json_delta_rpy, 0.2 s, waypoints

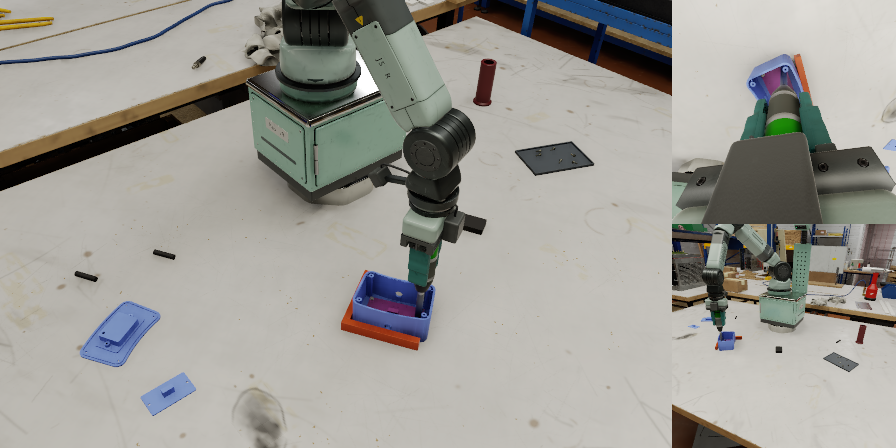R 428 -161 153, 0 0 -100, 40 -91 0, 35. Camera 875 -688 816, -59 48 -65, 63 78 0

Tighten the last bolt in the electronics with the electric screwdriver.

{"arm": {"position": {"x": -1.4, "y": -0.2, "z": -4.0}, "rotation": {"roll": 0.0, "pitch": 0.0, "yaw": -0.1}, "grip": 0.00}}
